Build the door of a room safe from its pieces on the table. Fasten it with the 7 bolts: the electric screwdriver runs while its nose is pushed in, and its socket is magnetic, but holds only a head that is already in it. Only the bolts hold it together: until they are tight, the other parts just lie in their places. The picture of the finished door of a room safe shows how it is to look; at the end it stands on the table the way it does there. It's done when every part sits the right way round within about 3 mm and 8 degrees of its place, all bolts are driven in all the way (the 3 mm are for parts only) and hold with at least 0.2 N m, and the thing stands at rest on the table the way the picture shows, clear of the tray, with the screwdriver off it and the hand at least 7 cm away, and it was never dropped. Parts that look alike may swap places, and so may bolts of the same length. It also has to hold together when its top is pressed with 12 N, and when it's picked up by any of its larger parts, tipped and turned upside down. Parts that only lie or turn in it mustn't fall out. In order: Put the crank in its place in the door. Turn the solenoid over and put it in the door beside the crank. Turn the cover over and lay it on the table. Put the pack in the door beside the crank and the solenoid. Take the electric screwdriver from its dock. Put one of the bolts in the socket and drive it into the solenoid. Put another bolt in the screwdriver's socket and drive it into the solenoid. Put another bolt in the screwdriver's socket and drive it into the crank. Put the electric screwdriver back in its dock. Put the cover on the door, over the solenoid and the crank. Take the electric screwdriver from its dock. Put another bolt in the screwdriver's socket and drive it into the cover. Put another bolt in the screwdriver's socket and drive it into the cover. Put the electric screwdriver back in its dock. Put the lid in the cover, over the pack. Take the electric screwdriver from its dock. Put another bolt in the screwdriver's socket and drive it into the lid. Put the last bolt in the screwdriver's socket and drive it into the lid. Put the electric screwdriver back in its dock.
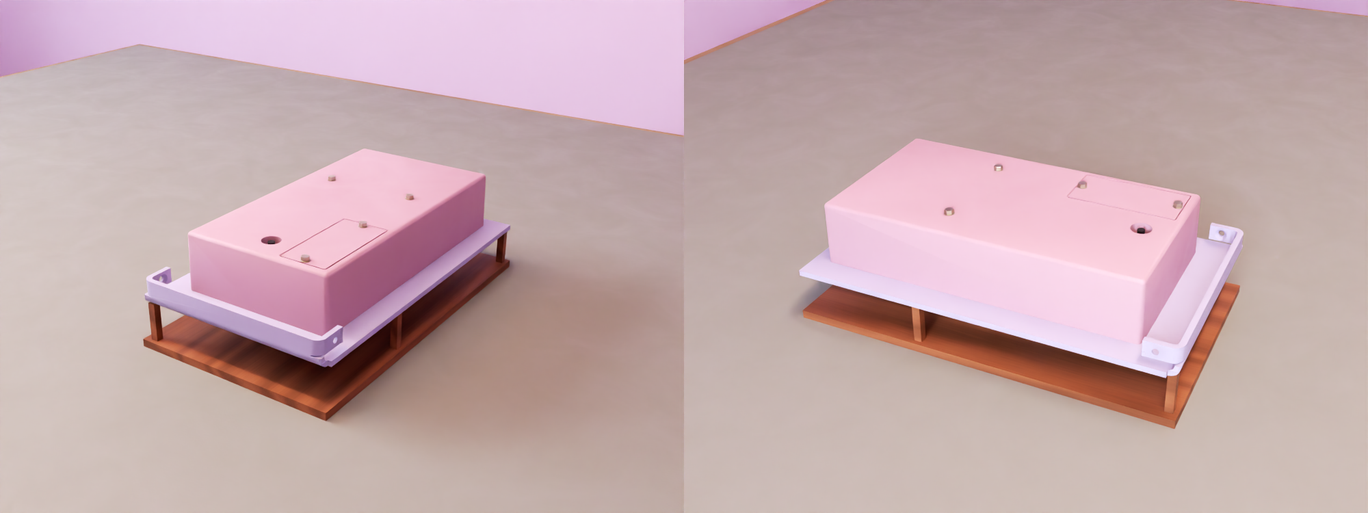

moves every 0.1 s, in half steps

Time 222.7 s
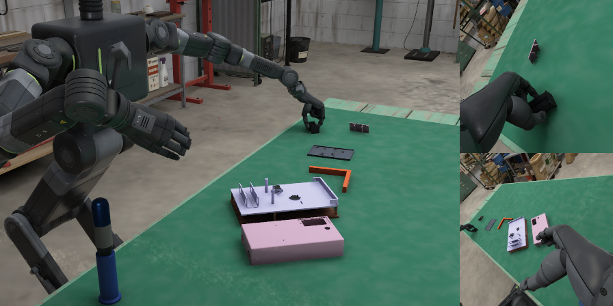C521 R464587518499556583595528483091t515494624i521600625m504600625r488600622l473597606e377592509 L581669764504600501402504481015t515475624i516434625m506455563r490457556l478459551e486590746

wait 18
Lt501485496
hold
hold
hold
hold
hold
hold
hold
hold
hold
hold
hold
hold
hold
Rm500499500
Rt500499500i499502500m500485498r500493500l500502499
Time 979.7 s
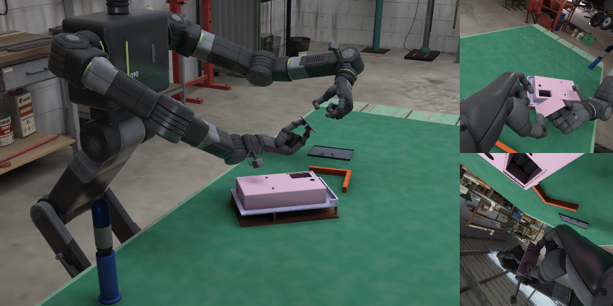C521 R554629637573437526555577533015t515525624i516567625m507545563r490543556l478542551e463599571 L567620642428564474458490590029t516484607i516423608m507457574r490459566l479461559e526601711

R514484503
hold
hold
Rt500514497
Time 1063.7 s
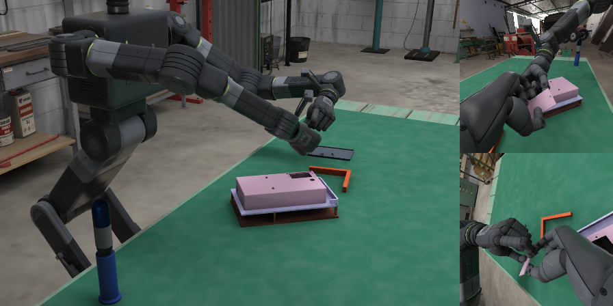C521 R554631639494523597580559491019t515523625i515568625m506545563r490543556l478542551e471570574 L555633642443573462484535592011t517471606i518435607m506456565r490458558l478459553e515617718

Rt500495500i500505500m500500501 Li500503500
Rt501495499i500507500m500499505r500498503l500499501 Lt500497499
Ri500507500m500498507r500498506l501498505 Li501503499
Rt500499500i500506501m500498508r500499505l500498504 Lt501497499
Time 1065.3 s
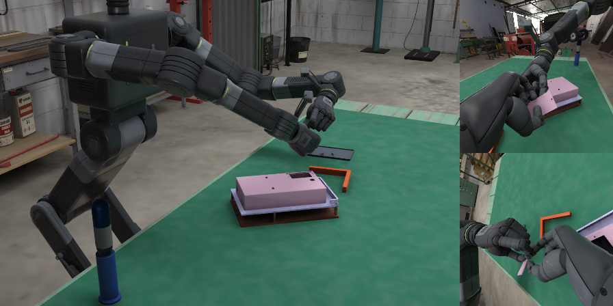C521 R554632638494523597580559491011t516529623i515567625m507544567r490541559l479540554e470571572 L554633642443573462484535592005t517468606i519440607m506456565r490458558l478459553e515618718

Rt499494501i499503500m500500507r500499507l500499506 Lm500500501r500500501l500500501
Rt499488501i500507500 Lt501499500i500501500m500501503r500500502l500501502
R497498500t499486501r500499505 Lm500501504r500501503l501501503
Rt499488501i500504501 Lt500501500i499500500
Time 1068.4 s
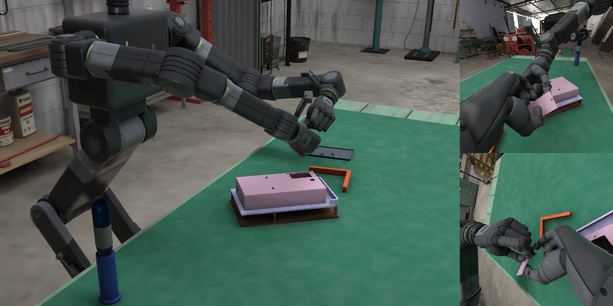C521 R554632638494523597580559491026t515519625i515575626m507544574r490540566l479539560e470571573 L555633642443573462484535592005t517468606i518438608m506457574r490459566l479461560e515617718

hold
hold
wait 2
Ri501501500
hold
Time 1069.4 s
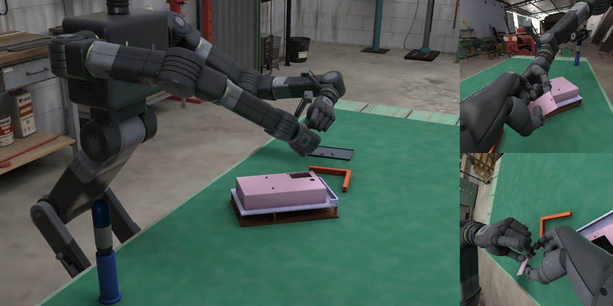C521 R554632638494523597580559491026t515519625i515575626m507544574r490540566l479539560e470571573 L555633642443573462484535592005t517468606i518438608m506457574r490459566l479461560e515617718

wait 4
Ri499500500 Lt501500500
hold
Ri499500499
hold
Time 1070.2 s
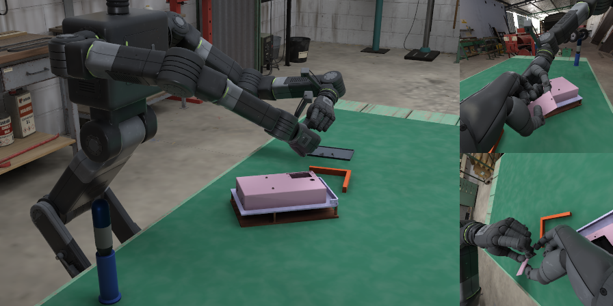C521 R554632638494523597580559491026t515519625i515575626m507544574r490540566l479539560e470571573 L555633642443573462484535592005t518468606i518438608m506457574r490459566l479461560e515617718

Ri500500499
hold
Ri501500501
hold
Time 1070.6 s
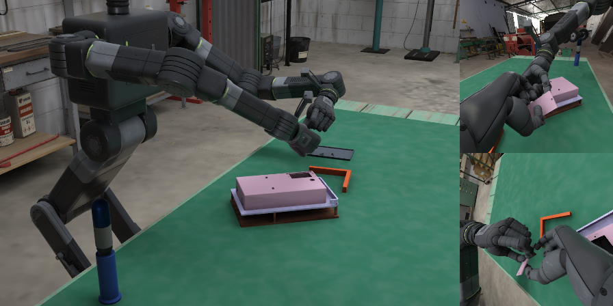C521 R554632638494523597580559491026t515519625i515575625m507544574r490540566l479539560e470571573 L555633642443573462484535592005t518468606i518438608m506457574r490459566l479461560e515617718

Lt499500500
hold
hold
Lt500500501
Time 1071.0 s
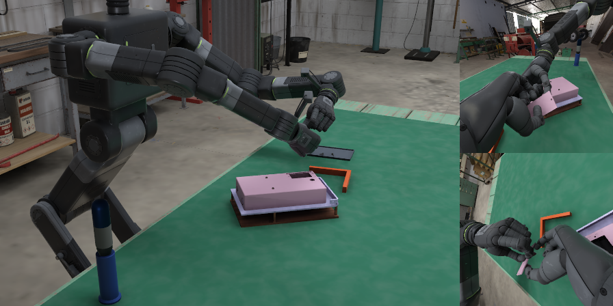C521 R554632638494523597580559491026t515519625i515575626m507544574r490540566l479539560e470571573 L555633642443573462484535592005t517468606i518438608m506457574r490459566l479461560e515617718

hold
Ri500500499
hold
Lt500501500
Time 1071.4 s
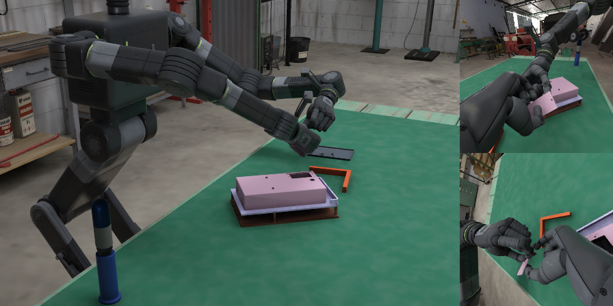C521 R554632638494523597580559491026t515519625i515575625m507544574r490540566l479539560e470571573 L555633642443573462484535592005t517467607i518438608m506457574r490459566l479461560e515617718

Rt500499500i500501500
hold
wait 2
Lt501500500
hold
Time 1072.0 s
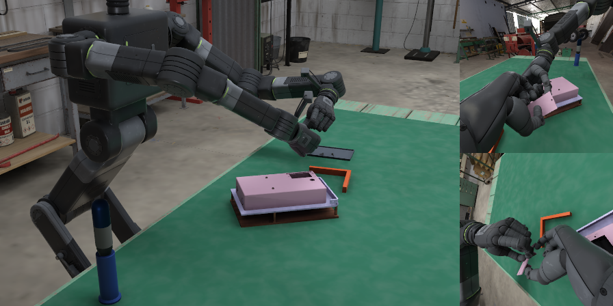C521 R554632638494523597580559491027t515518625i515575625m507544574r490540566l479539560e470571573 L555633642443573462484535592005t517468607i518438608m506457574r490459566l479461560e515617718

hold
hold
hold
Ri500501501
hold
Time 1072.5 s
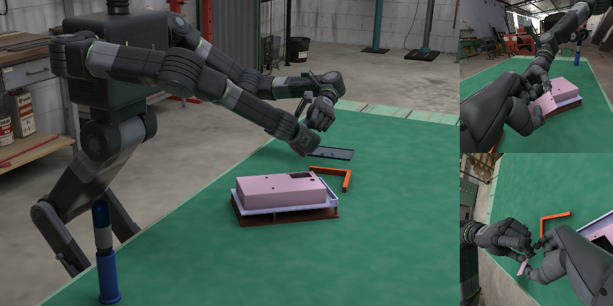C521 R554632638494523597580559491027t515518625i515576625m507544574r490540566l479539560e470571573 L555633642443573462484535592005t518468606i518438608m506457574r490459566l479461560e515617718

hold
hold
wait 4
Ri500500499
hold
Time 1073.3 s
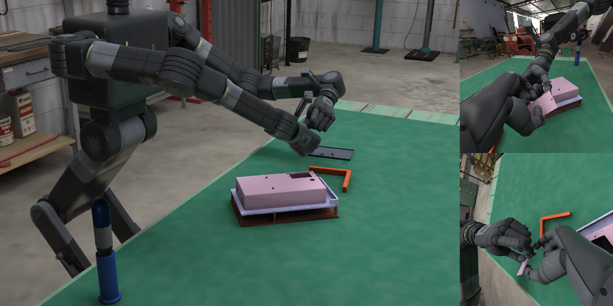C521 R554632638494523597580559491027t515518625i515576626m507544574r490540566l479539560e470571573 L555633642443573462484535592005t518468606i518438608m506457574r490459566l479461560e515617718

hold
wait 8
Ri500500501 Lt500500499
hold
hold
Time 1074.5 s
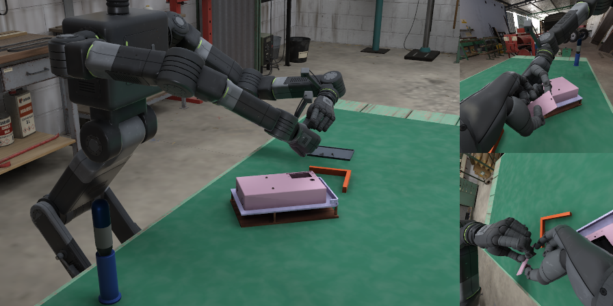C521 R554632638494523597580559491027t515518625i515576626m507544574r490540566l479539560e470571573 L555633642443573462484535592005t518468606i518438608m506457574r490459566l479461560e515617718

hold
hold
hold
Lt500500501
hold
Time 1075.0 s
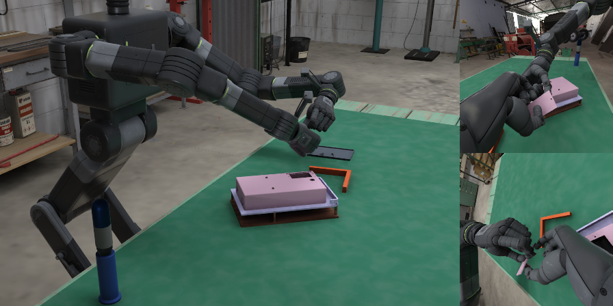C521 R554632638494523597580559491027t515518625i515576626m507544574r490540566l479539560e470571573 L555633642443573462484535592005t518468606i518438608m506457574r490459566l479461560e515617718

Lt499500501
hold
Ri500500499
hold
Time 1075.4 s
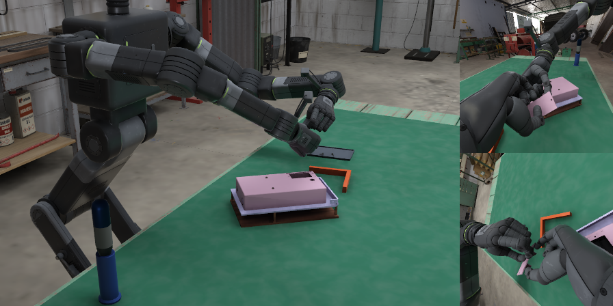C521 R554632638494523597580559491027t515518625i515576626m507544574r490540566l479539560e470571573 L555633642443573462484535592005t517468606i518438608m506457574r490459566l479461560e515617718

hold
hold
Lt501500500
hold
R499498501
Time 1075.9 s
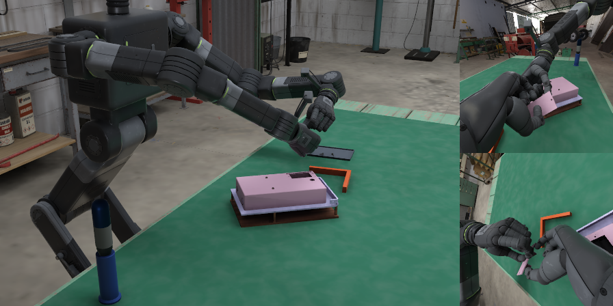C521 R554632638494523597580559491027t515518625i515576625m507544574r490540566l479539560e470571573 L555633642443573462484535592005t517468606i518438608m506457574r490459566l479461560e515617718

R497498503
R496500504
R494500506i500500501
R496500507
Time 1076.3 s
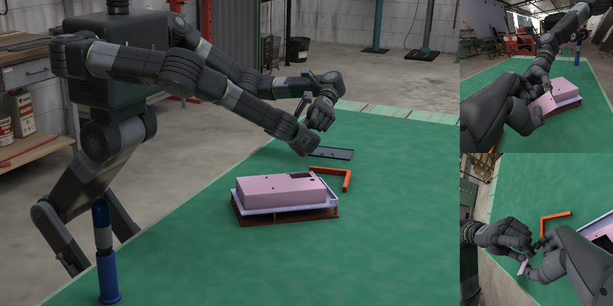C521 R554632639494523597580559491027t515518625i515576625m507544574r490540566l479539560e470571573 L555633642443573462484535592005t518468606i518438608m506457574r490459566l479461560e515617718

R497500508
R497502508i500499500
R496502507
R494500506
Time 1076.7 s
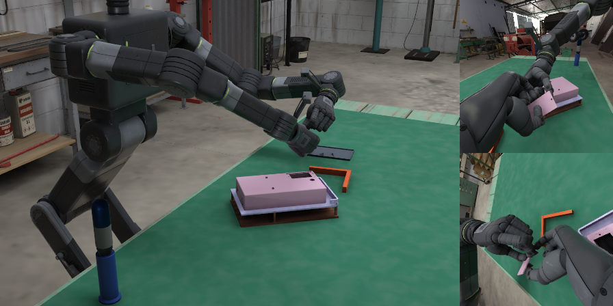C521 R554633641494523597580559491027t515518625i515576626m507544574r490540566l479539560e470572574 L555633642443573462484535592005t518468606i518438608m506457574r490459566l479461560e515617718

R496498504
hold
R496498501
hold
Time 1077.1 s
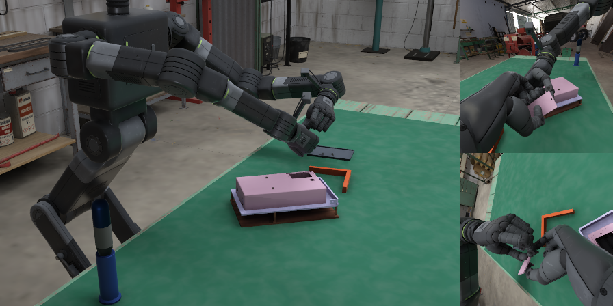C521 R553633641494523597580559491027t515518625i515576626m507544574r490540566l479539560e471572574 L555633642443573462484535592005t518468606i518438608m506457574r490459566l479461560e515617718

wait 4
Rt500502500i500497500
Rt500508500i500491500
Rt500512500i501486500
Rt500512500i500493500
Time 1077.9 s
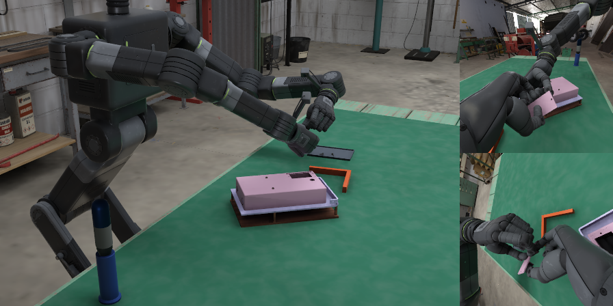C521 R553633641494523597580559491017t515523625i515568626m507544574r490540566l479539560e470572574 L555633642443573462484535592005t517468606i518438608m506457574r490459566l479461560e515617718

Rt500499500i500495500
Rt501505498i501492498r500500499
Rt501510497i502487496m500500497r500500497l500500498
Rt501517496i502484495
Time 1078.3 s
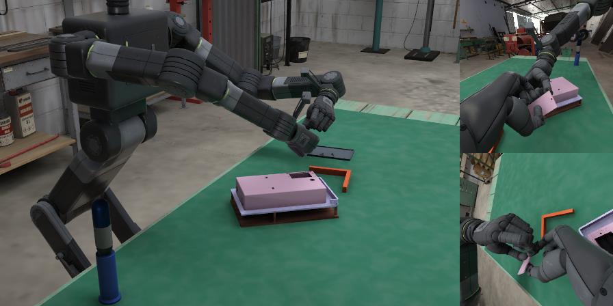C521 R553633641494523597580559491016t515524625i515566626m507544573r490540565l479539559e470572574 L555633642443573462484535592005t518468606i518438608m506457574r490459566l479461560e515617718

Rm500500497r500500497l501500497
Rt501517496m500500497r500500497
Rm500500497l501501497
Rm500500497r500500497
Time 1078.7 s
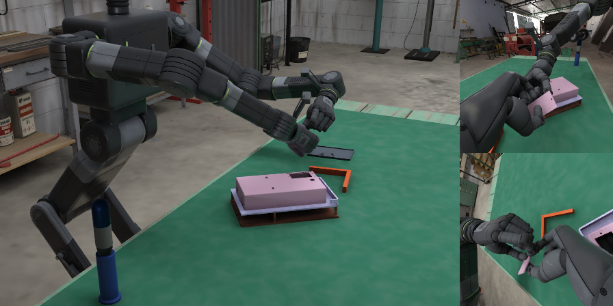C521 R553633641494523597580559491015t515524625i515566626m507544569r490540561l479540555e471572574 L555633642443573462484535592005t518468606i518438608m506457574r490459566l479461560e515617718

Rt501516496m500500497r500500497l500500498
Rm500500497l500500498
Rm500500497r500501497l500500498
Ri503484495m500500497l500501498
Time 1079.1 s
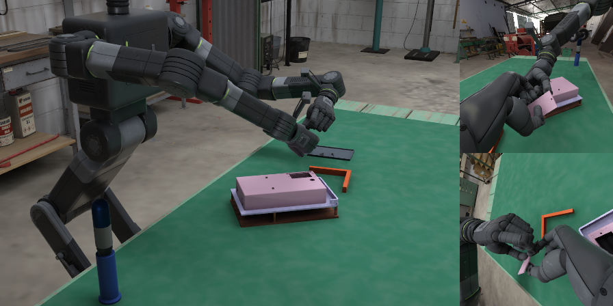C521 R553633641494523597580559491015t515524625i515566626m507544565r490540558l479540553e471572574 L555633642443573462484535592005t518468606i518438608m506457574r490459566l479461560e515617718

Rl500501498
Rm500501498r500501499
Rl500501499
Rr499501499 Lt499501499
Rr499501499
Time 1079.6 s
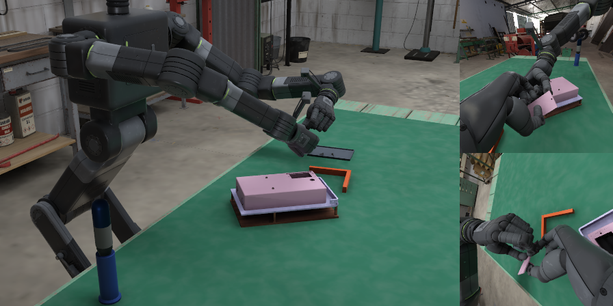C521 R553633641494523597580559491016t515524625i516566626m507545563r490541557l478541551e471572574 L555633642443573462484535592005t518468606i518438608m506457574r490459566l479461560e515617718

Rr499502499
hold
hold
Lt500499500
Lt500499499
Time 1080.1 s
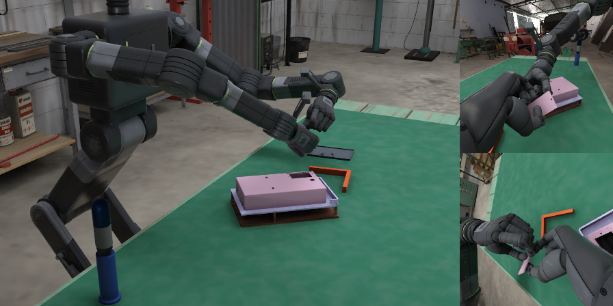C521 R553633641494523597580559491016t516524625i516566626m507545563r490543556l478542551e471572574 L554633642443573462484535592005t517468606i518438608m506457574r490459566l479461560e515618718

hold
hold
hold
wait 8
Lt499500499
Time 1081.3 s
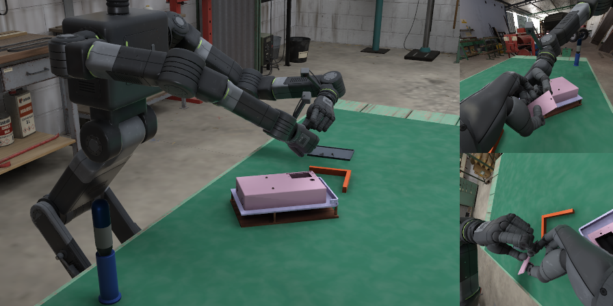C521 R553633641494523597580559491016t516524625i516566626m507545563r490543556l478542551e471572574 L554633642443573462484535592005t518468605i518438608m506457574r490459566l479461560e515618718

hold
hold
hold
Lt500499500
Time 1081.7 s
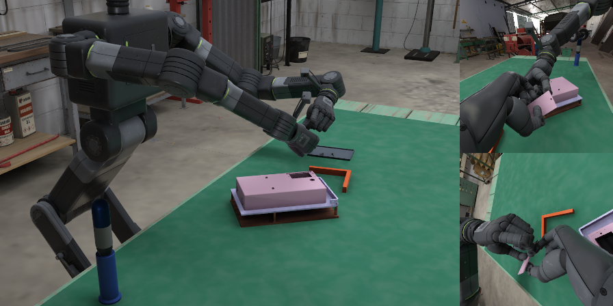C521 R553633641494523597580559491016t516525625i516566626m507545563r490543556l478542551e471572574 L554633642443573462484535592006t517468605i518438608m506457574r490459566l479461560e515618718

hold
hold
hold
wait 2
Lt499502500i499498500
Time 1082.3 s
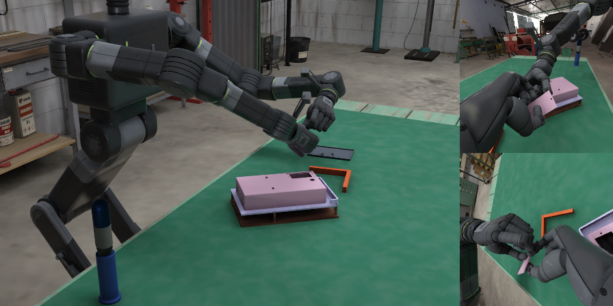C521 R553633641494523597580559491016t516524625i516566626m507545563r490543556l478542551e471572574 L555633642443573462484535592005t518468606i518438608m506457574r490459566l479461560e515618718

hold
Lt499503500
Lt499504501i500497500
L497498503t499504501
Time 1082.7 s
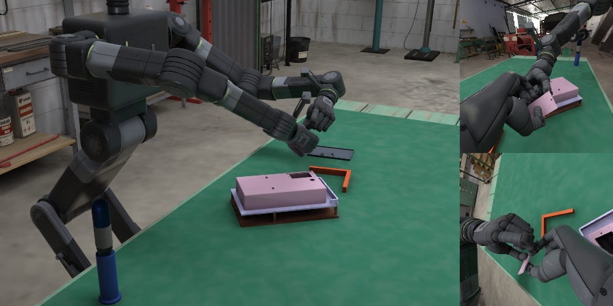C521 R553633641494523597580559491016t516525625i516566626m507545563r490543556l478542551e471572574 L554633642443573462484535592008t517470606i518436608m506457574r490459566l479461560e515618718

L498498504t499507501i500496500
hold
L497500506t499510501i499496500
Rt500516496
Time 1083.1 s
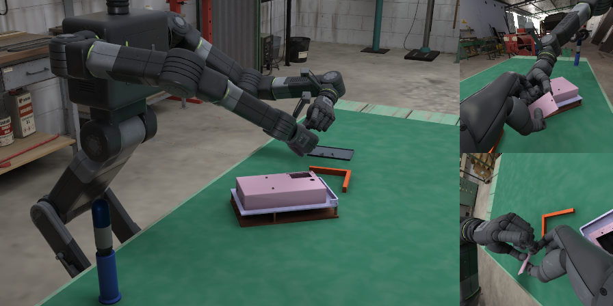C521 R553633642493523597580559491016t516524625i516566626m507545563r490543556l478542551e471572574 L555633642443573462484536592014t517473606i518432608m506457574r490459566l479461560e515618718

L497500508t498512501i499495500
hold
L498500510t498514501i499495500
L498500510t499514501
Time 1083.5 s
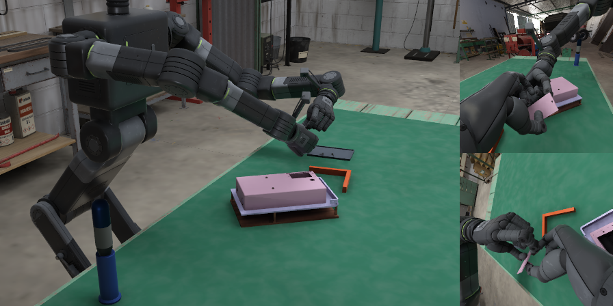C521 R553633643493523597580560492016t516524625i515566626m507545563r490543556l478542551e471572574 L554633642443573462484536592021t516478607i516427608m506457574r490459566l479461560e515618719

L498502510t499516500i500496499
L498502507t499514499
L498504507t499514499i500498500
Lt500512498
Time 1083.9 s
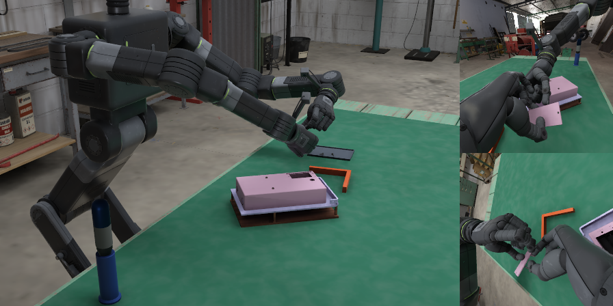C521 R553633641494523597580559491000t516536622i517553622m507545563r490543556l478542551e471572574 L555634644443573462484536592037t514492608i516423607m506457574r490459566l479461560e515618720

Ri500496499 Lt501503497
Rt500503500 Lt501499497
Ri500497500 Lt501496496
Rt500504499i500496499
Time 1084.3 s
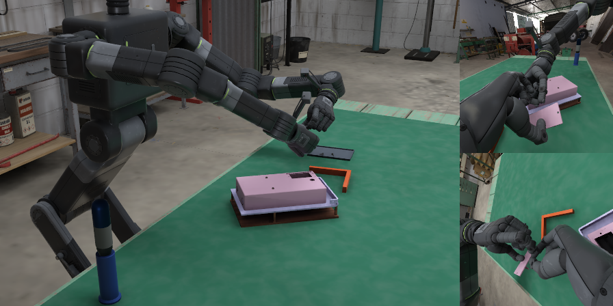C521 R553633641494523597580559491000t516539622i517551622m507545563r490543556l478542551e470572574 L555634644443573462484535592036t515491608i516422608m506457574r490459566l479461560e515618720

Rt501505499
Lt501502497
Rt499493502i498510503m500499503r500499502l501499502
Rt499493502m499499509r500498507l501498506
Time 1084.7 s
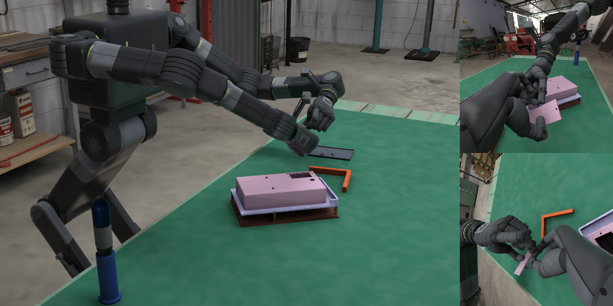C521 R553633641494523597580559491000t516540622i517551622m507545563r490543556l478542551e470572574 L555634644443573462484535592033t515487608i516422608m506457574r490459566l479461560e515618720

Rt499493502 Lt501503497
hold
Rm500500502r500500502l500500502
Rm500500502r500500502l500500502
Rm500500502
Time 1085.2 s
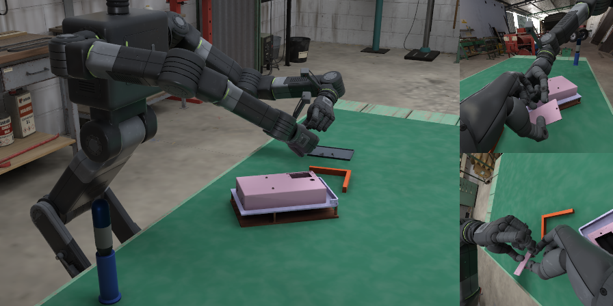C521 R553633641494523597580559491005t515532624i515561625m506544573r490541564l479540558e470572574 L555634644443573462484535592033t516488608i516422608m506457574r490459566l479461560e515618720

Rm500500502r500500502
Rm500500502l500500501
hold
Rr500499501l500499501
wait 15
Lt500502498
hold
hold
hold
hold
hold
hold
hold
hold
hold
Lt499502498
hold
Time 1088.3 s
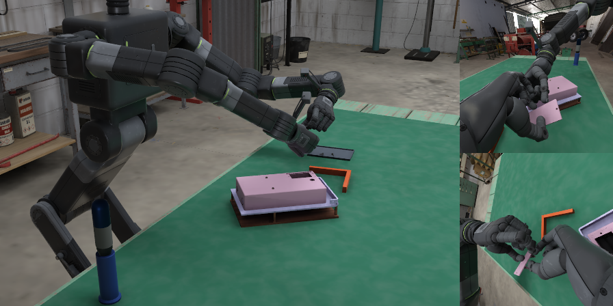C521 R553633641494523597580559491005t515532624i515561625m506544574r490540566l479539560e470572574 L555634644443573462484535592033t516488608i516422608m506457574r490459566l479461560e515618720

hold
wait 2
Lt501502498
hold
hold
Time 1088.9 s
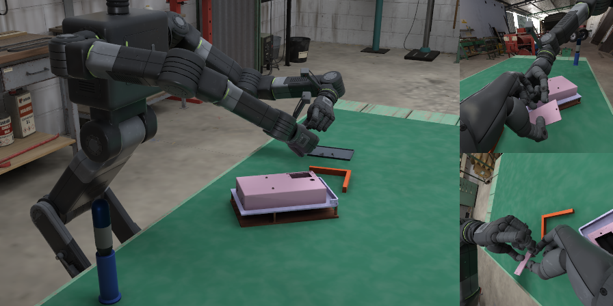C521 R553633641494523597580559491005t515532624i515561625m506544574r490540566l479539560e470572574 L555634644443573462484535592033t515488608i516422608m506457574r490459566l479461560e515618720

hold
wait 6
Lt501502498
hold
hold
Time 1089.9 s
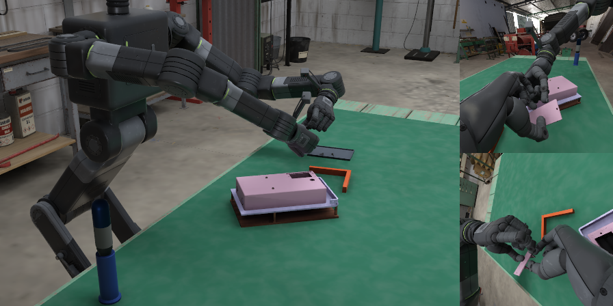C521 R553633641494523597580559491005t515532624i515561625m506544574r490540566l479539560e470572574 L555634644443573462484535592033t516488608i516422608m506457574r490459566l479461560e515618720

hold
hold
Lt500502498
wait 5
Lt499502498
hold
hold
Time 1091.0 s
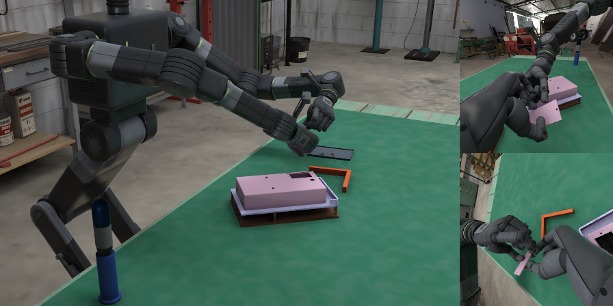C521 R553633641494523597580559491005t515532624i515561625m506544574r490540566l479539560e470572574 L555634644443573462484535592034t515488608i516422608m506457574r490459566l479461560e515618720

hold
Rt500499500i500502500
R496498498500502500500t500493500i499508500
R493496498500506500500t500487500i499513500
R493496498501510501500t500485500i499515500 Lt501501498
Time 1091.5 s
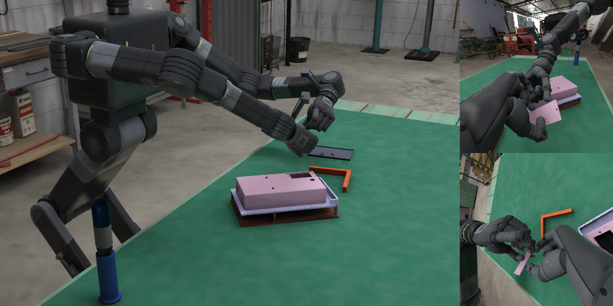C521 R553633641496523597580559489018t515524624i515570625m506544575r490540566l479539560e470571573 L555634644443573462484535592034t515488608i516422608m506457574r490459566l479461560e515618720

R489498500501514501500i500510500
R486502500503518503500e489494480
R484502498503522503500
R484502498503522503500e488502479
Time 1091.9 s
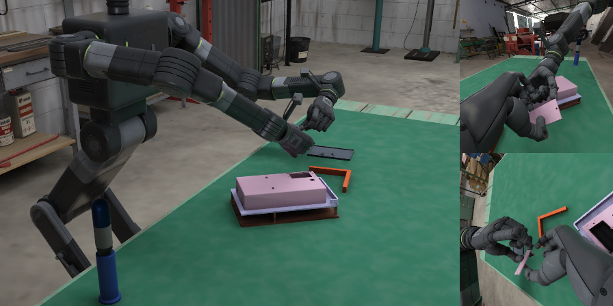C521 R551634641508522597577561480030t515516624i515577625m506544575r490540566l479539560e468570569 L555634644443573462484535592033t516488608i516422608m506457574r490459566l479461560e515618720

R486502497503520500500
R489500500503516500500
R492502500501510501500
R496498504501506501500
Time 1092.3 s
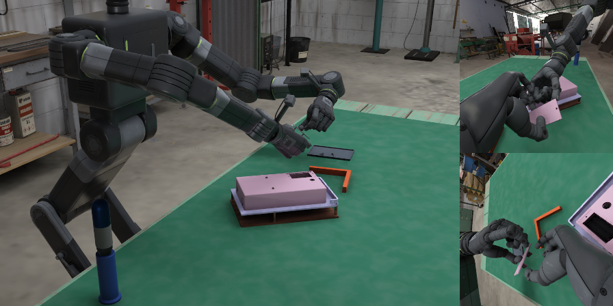C521 R550634641517521596574562474030t515515624i515577625m506544575r490540566l479539560e465573564 L555634644443573462484535592033t516488608i516422608m506457574r490459566l479461560e514617719

R498498507
R498498513
R501500516
R501500518
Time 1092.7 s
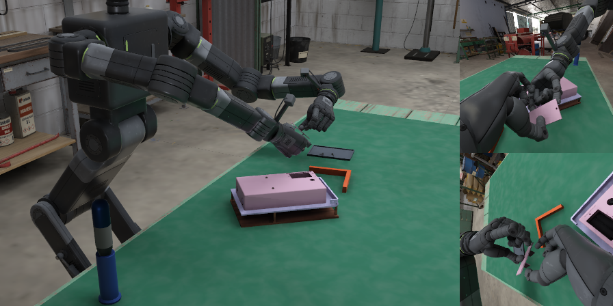C521 R550634643518520596573562473030t515515624i515577625m506544575r490540566l479539560e466574565 L555634644443573462484535592033t516488608i516422608m506457574r490459566l479461560e514617719

R501502518
R500502517
R501502518
R501500516
